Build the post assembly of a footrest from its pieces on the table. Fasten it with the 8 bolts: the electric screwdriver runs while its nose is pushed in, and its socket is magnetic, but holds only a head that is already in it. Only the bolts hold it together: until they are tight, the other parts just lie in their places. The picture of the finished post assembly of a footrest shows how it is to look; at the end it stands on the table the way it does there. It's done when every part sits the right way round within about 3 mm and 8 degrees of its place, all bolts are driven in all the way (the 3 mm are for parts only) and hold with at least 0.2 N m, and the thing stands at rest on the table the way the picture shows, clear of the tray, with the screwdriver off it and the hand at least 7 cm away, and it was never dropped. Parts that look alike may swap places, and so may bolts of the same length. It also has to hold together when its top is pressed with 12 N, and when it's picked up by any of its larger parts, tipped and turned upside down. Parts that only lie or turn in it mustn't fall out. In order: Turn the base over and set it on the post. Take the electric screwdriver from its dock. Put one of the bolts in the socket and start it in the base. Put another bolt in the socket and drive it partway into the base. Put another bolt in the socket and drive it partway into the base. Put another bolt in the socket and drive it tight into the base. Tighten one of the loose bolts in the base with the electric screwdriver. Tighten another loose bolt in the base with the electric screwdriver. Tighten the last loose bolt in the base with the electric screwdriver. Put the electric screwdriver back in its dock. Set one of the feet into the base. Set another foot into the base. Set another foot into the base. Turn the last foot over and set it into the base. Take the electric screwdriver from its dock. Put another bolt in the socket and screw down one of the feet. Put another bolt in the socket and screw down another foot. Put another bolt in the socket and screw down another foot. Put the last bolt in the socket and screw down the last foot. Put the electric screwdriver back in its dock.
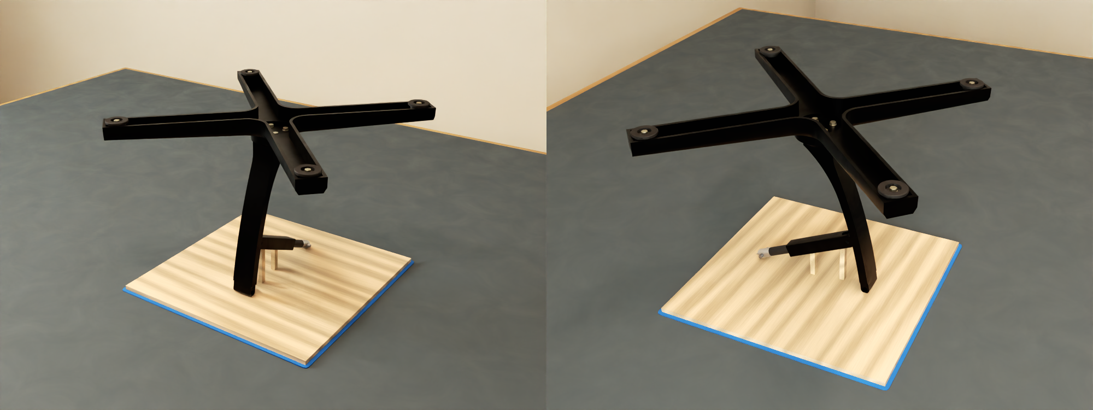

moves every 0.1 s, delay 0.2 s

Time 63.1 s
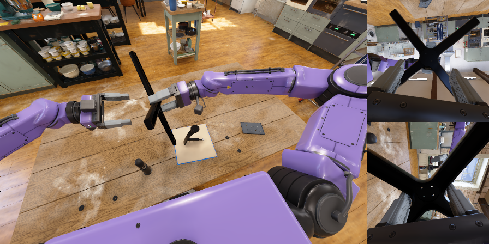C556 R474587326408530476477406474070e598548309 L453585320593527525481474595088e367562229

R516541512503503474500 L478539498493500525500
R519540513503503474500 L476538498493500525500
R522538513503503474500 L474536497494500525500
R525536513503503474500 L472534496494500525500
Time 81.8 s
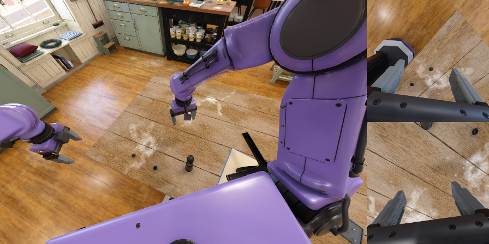C556 R499624337499600501406500466088e542512290 L389621297500600501486499599088e367559219

R512500500500503500500 L508500511500503500500 B507501555
R515500499501504500500 L510499513500503500500 B506501547
R517500500500504500500 L512499516500504500500 B505501539
R519500499500504500500 L514499517500505500500 B504501530
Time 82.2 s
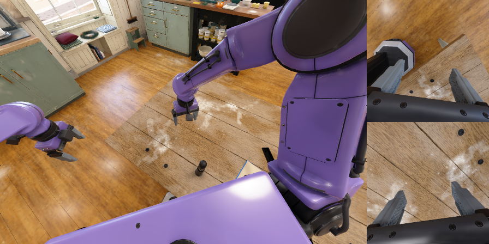C556 R503625337500600501405500469088e542512291 L391621301500600501489499599088e368555222

R520499500500505500500 L515499519500505500500 B503501521
R522500499500505500500 L516500520500506500500 B501501511
R523500498500506500500 L517500521500506500500 B498501504
R522500498500505500500 L516499519500505500500 B491501501
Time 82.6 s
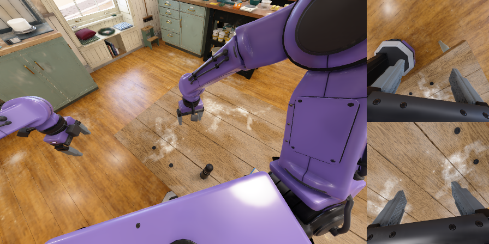C556 R508625337500600501404500474088e544510290 L395621306500600500494500600088e370548228

R517499498500504500500 L514499514501504500500 B482501501
B472500504
R503498496 L503498498 B463500508
R497498496501500500500 L498498494501499500500 B454500508
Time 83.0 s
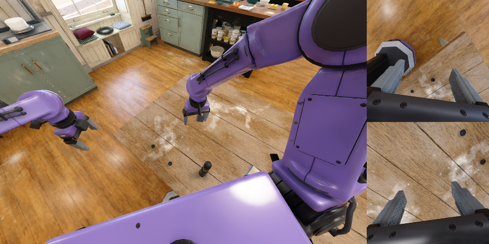C556 R514625336500600500402500478088e546509290 L399621311499600500499500600088e371545235

B447499507
B442499508
R501499499 B437499506
R504500499 L503499500 B433499504
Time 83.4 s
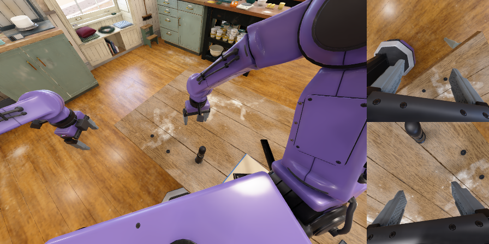C556 R513625336500600501402500478088e545509292 L399621311499600501499499600088e371545237

R504499499 L503499501500501500500 B431499504
R504499499 L503499501 B431499503
L502500501 B431498503
R502500500 L502501502 B433498502
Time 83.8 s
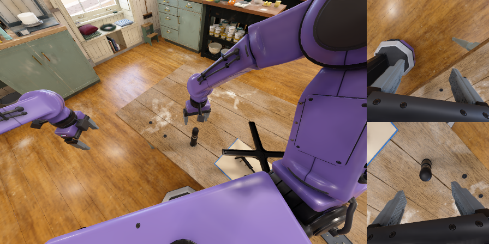C556 R514625337500600501402500478088e545509293 L399621311499600501499499600088e371545239

R502500500500501500500 L502501502 B436499500
R504500500 L503500504500501500500 B441499498
L503500504 B448499499
B455499499
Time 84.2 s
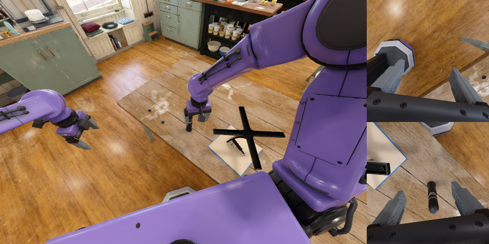C556 R515625337499600502402500479088e546509292 L400621312499600501500499600088e372544239

B463499498
L499501503 B471499498
R500501502 B481499498
B491499498
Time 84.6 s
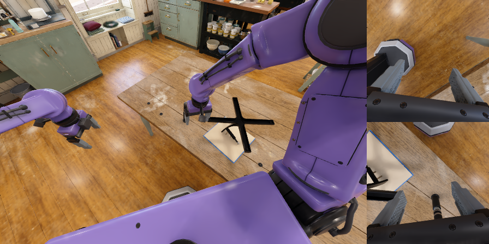C556 R515624337499600502402500479088e547509291 L400621312499600501500499600088e372544238

R501502502499501500500 L501501504 B499499496
R503502503 L502502506500501500500 B503499490
R507501501499502500500 L505501509500502500500 B506499481
R513500499500503500500 L510500511500503500500 B508499472
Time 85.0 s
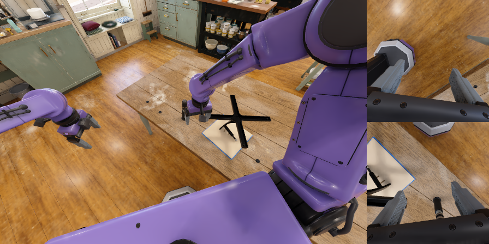C556 R516625336500600501402500480088e547509289 L401621313500600501501499600088e373544235

R518500497500504500500 L515499515500504500500 B510499463
R521500497500505500500 L518499517500505500500 B511499455
R521501497500505500500 L518500518500505500500 B514499447
R520500497500505500500 L517500517500505500500 B516498441
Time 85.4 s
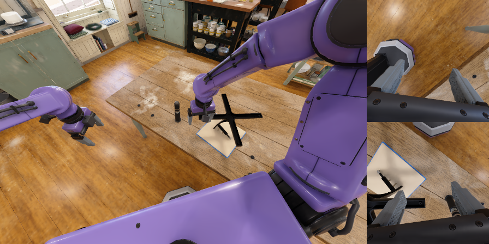C556 R520625336500600501401500483088e550508288 L404621317500600501504499600088e375542242

R518500497500505500500 L516500516500505500500 B517498435
R517500497500504500500 L515500514500504500500 B518498431
R515500497500504500500 L514499511500504500500 B519498426
R513500497500503500500 L512500510500503500500 B520498423
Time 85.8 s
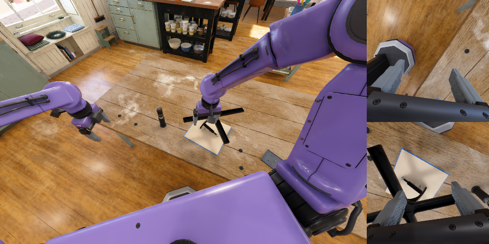C556 R527625334500600501401500489088e551507286 L410621322500600500510500599088e378540243

R511500498500503500500 L510500509500503500500 B521498421
R508500498 L508500507 B521498420
R506500498 B520498420
B520498422
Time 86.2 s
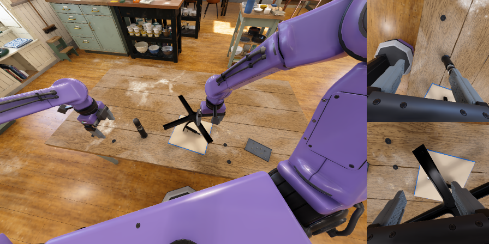C556 R530625334499600501400500492088e552506285 L413621325500600500513500599088e380539247

R501499498 B519498424
R498500500 L499499498 B518498428
R495500501500499500500 L496500496501499500500 B517498432
R493500502500498500500 L493500493501498500500 B516498437
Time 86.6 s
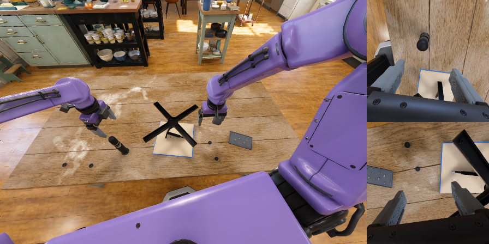C556 R530625333499600501400500493088e554506285 L413621325500600500513500599088e381539252

R490500502500497500500 L491500491500497500500 B514498444
R488499502500497500500 L489499489500497500500 B512498452
R485499502500496500500 L487499486500496500500 B510498460
R483499503500496500500 L485499485500496500500 B508498468
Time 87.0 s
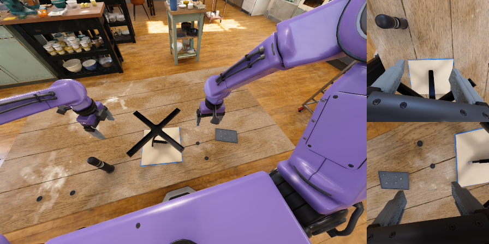C556 R527625334499600501401499490088e552507286 L410621322500600501510499599088e379540246

R481500503500495500500 L484500484500495500500e489507480 B505498476
R480500503500495500500 L483500483500495500500 B503498485
R479499502500495500500 L483500481500495500500
R480499502501495500500 L484499482500495500500
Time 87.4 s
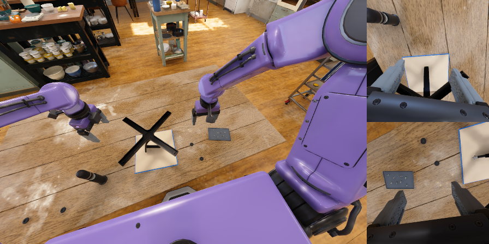C556 R522625335499600500401500485088e550508287 L406621318500600501506499600088e376541243

R483499501501496500500 L487500484500496500500
R489500501500497500500 L491500489
hold
R498500501 L498500498500499500500
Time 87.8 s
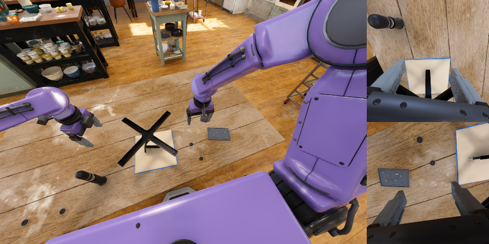C556 R516624336500600501402500480088e548509289 L401621313500600501501499600088e374543237

R499500501 L499500499
R498500500 L499500499500499500500
L499500498
hold
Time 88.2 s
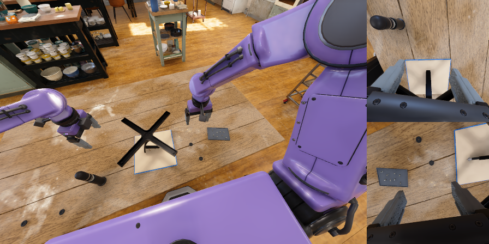C556 R516625336500600501402500480088e547509289 L400621312500600501500499600088e373543236

L499500499
hold
R500500500
B500500500
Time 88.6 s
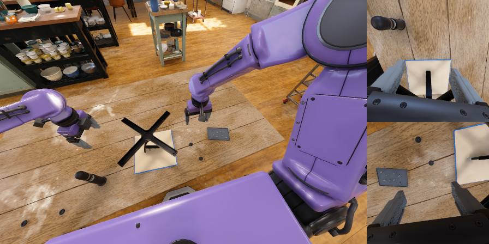C556 R515625336500600501402500480088e547509289 L400621312500600501500499600088e373544236

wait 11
R501500500
R507505503500501500500
R517511507500503500505
R531521512500505500500
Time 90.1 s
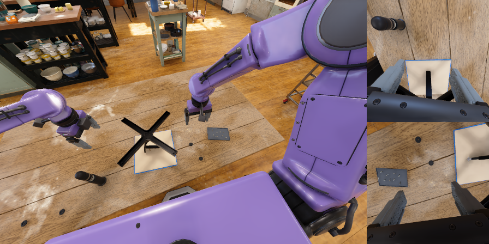C556 R515625336500600501402500480088e547509289 L400621312500600501500499600088e373544235

R543529516500507500503
R552535519500508500500
R557538520501509500504
R558539520501509500500
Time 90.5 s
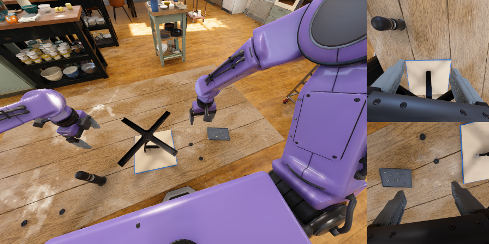C556 R527633341499600500401499486091e551512295 L400621312500600501500499600088e373544235

R559539521501510500500
R557541520501509499500
R555543519501509499500
R544545515501507499500
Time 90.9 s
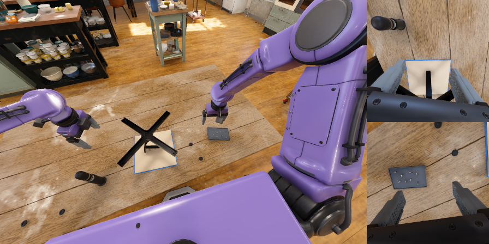C556 R543644347499600501400499495092e559520305 L400621312500600501500499600088e373544235

R530544511
R516538507
R507530503500501500500
R502519501500501500500
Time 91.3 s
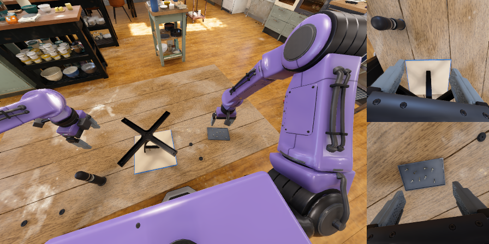C556 R556658352500600501400500503092e563531313 L400621312500600501500499600088e373544235

hold
R500504500
hold
hold
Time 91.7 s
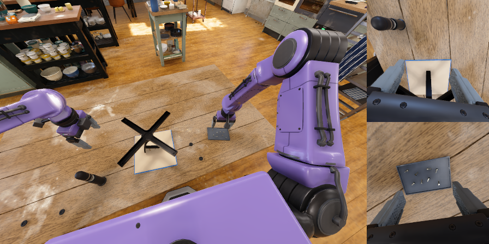C556 R558664352500600501400500504092e563534316 L400621312500600501500499600088e373544235

hold
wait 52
L499500497500497500500
L498500493500492500503
L495500488500486500500
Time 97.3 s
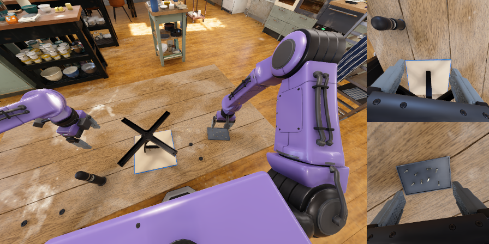C556 R558664352500600501400500504092e563535316 L400621312500600501499499600088e373544235

L493500483500480500493
L492500480500477500500
L492501478500476500500
L491501479499475500500
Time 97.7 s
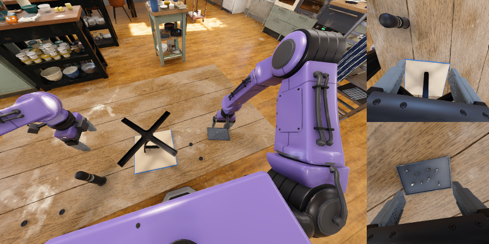C556 R558664352500600501400500504092e563535316 L398621306500600501477499597084e372544230

L491501479499475500497e494512477
L492501479499475500507e492521476
L492501479500475500500e490532474
L492502478500475500500e490541474
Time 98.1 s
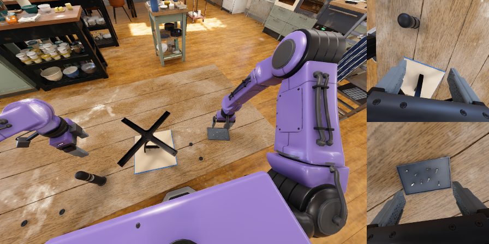C556 R557664352500600501400500504092e563535316 L395621300500600501451499587081e370548222

L491501478499475500497e492547474
L491501478499475500500
L491501479499475500500
L491501480499475500500e501544479
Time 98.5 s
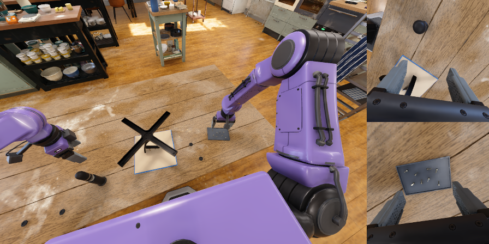C556 R558664352500600501400500504092e563534316 L393621294500600501431499573078e367562214

Re501499501 L491501480499475500496e503538480
L491500479499475500500
L491501478499475501500
L491503478499475501500
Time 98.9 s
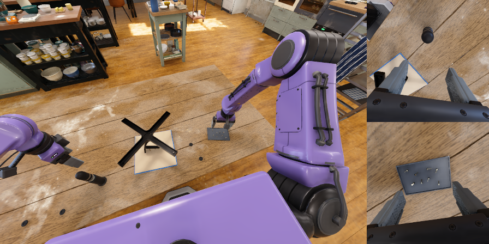C556 R558665352500600501400500504092e564535316 L390622287500600500414500551074e367577207

L492508479499475501500
L493518482499479500500
L494527486500484500503
L496530492500490500500
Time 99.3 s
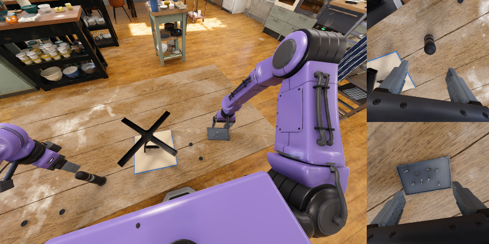C556 R558664352500600501400500504092e564535316 L387625280500600500403500524074e370586200

L499526496500495500497
L500517498
hold
hold
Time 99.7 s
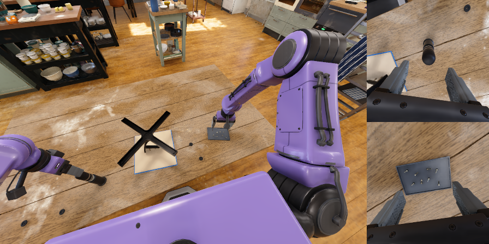C556 R558664352500600501400500504092e564535316 L386633279500600500402500517072e373591197

hold
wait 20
L500505500
L499513499
L499524498
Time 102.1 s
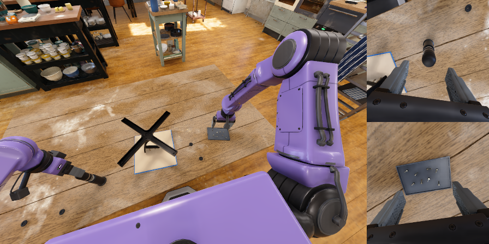C556 R558664352500600501400500504092e564535316 L386634279500600500402500518072e373591197

L499534497
L499541498e509518494
L499544498
L499542499
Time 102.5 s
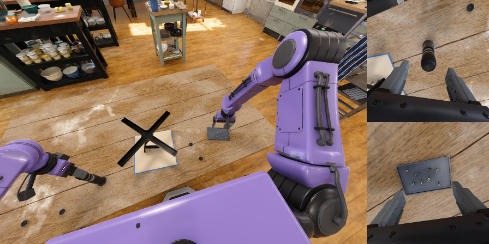C556 R558664352500600501400500504092e564535316 L386643278500600500402500517072e375595195

L500537499e508516497
L500529499
L501521499
L501513500
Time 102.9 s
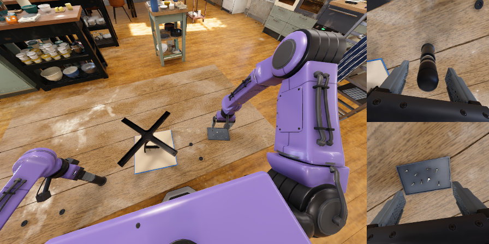C556 R558664352500600501400500504092e564535316 L386655278500600500402500517072e377600194

hold
hold
hold
hold
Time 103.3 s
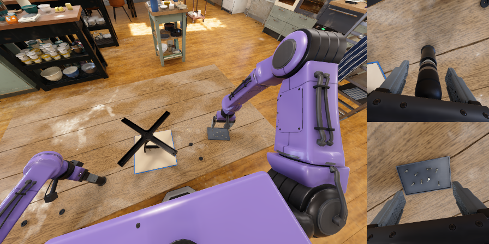C556 R558664352500600501400500504092e564535316 L386659278500600500402500518072e378601194

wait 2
L500500500500500500460
L500500500500500500460
L500500500500500500460
L500500500500500500490
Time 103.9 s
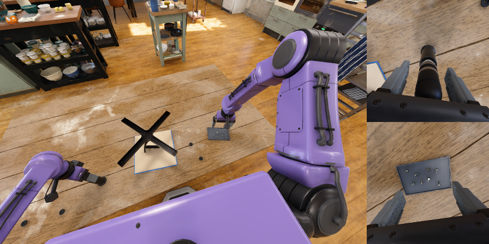C556 R558664352500600501400500504092e564535316 L386659278500600500402500518035e378601194

L500500500500500500490
L500500500500500500490
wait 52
R500500500500501500500 L500499500
R500500500500504500500 L500492500
R500501500500509500496 L501483500e497495501
R500502500500515500500 L501467501
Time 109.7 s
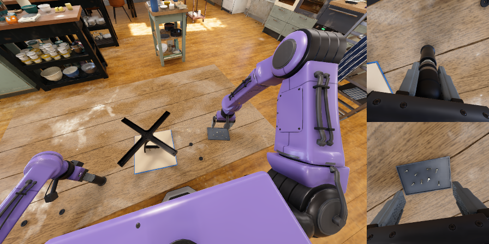C556 R558664352500600501400500504092e564535316 L386659278500600500402500518035e378601194

R500502500500521500492 L502453501e492484504
R499502500500524500500 L501442500
R499502500499525500496 L500437499
R498502500499525500500 L500433499
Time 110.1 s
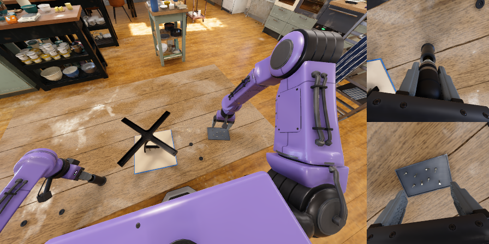C556 R557665353500600501403500524084e561535316 L386646278500600500402500517035e376596195

R498502501499525500496 L500431499e488474510
R498502501500525500500 L500430499
R498503501500526500497 L500431500
R498503501500526499500 L503432502
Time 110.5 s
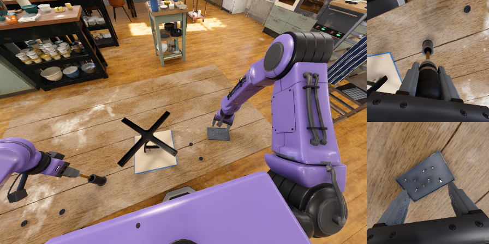C556 R557665353500600500412500547076e558536317 L386628278500600500402500517035e372589197

R498503501499526499496 L509435506
R498502501499525499500 L525449513
R498502501499525500496 L541465521
R498502501500525500500 L555481526
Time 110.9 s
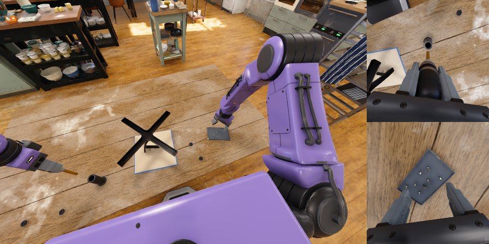C556 R556666353501600499429501571069e554537318 L387606278500600500402500517035e369577203

R499503501500526500496 L561491528
R499503501500526500500 L564496530
R498502500499526499496 L564498531
R498502500499525499500 L563497532
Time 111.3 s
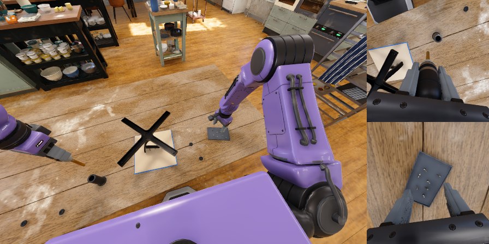C556 R556667354501600499455502589061e551537318 L406600287499600499402499518035e367561216

R498502500499525499497 L562497531
R498502501500525500500 L562498531
R498502501500525500496 L562499530
R498502501500526499500 L563500530e532470558
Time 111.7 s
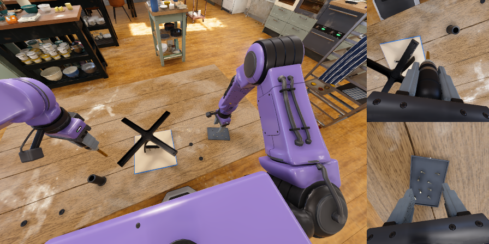C556 R555668354501600497482503598054e548539318 L426599298499600499402499518035e372545234

R499502500499526499496 L563499531
R498502500499526499500 L564499532
R498502501499525499496 L564499533e545482554
R498502501500525499500 L565499532
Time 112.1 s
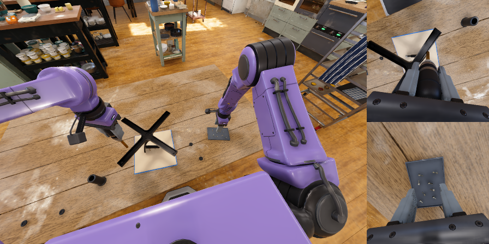C556 R555669355501600496508503600046e544540318 L443600306499600499402499518035e383536252

R499503500500525499496 L565501530e550492548
R498503500500526499500 L565501530
R498502500499526499497 L565502530e555499541
R497501500499525499500 L564501530
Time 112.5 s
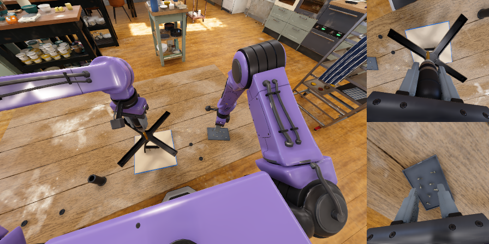C556 R554670355501600496539504592038e541542318 L466600317499600499402499518035e399532268

R498501500499525499496 L562500530e558505533
R498501500499525499500 L556502527
R498502501500526499496 L547504523
R497502500500526499500 L532508516
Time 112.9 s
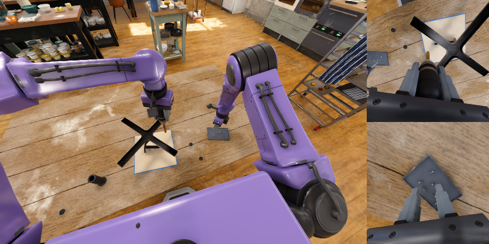C556 R554670355501600494560504580031e538543318 L483601325499600499402499518035e418533279

R497502500500525499496 L518510509
R497501500499525498500 L507508504
R497501500499525498496
R497501500499526498500
